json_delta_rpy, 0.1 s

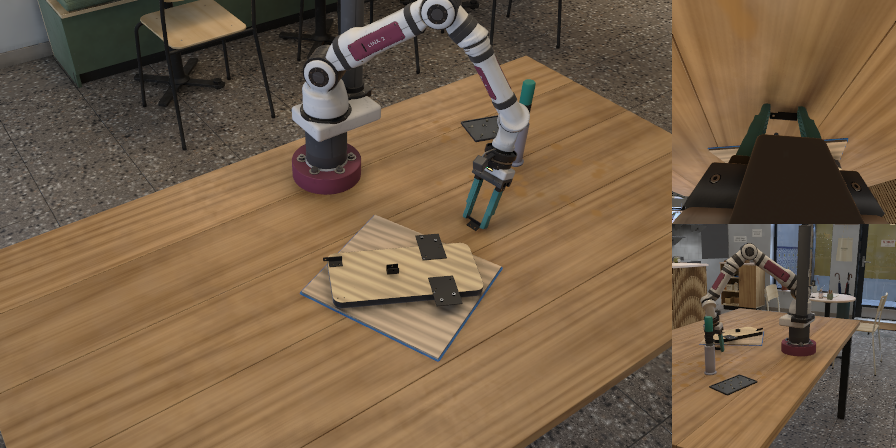R 346 179 15, 4 -31 -95, 99 13 0, 39. Camera 1183 -754 1045, -63 42 -65, 55 83 0

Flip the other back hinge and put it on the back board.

{"arm": {"position": {"x": 0.1, "y": -0.7, "z": 0.1}, "rotation": {"roll": 3.3, "pitch": 0.6, "yaw": 0.0}, "grip": 0.47}}
